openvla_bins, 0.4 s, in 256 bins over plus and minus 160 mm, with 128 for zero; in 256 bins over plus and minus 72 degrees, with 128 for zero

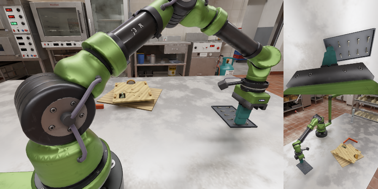R 357 94 476, 1 90 43, 4 -43 90, 0. Camera 314, -1 -90 -43

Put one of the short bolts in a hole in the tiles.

129 125 127 128 128 128 10
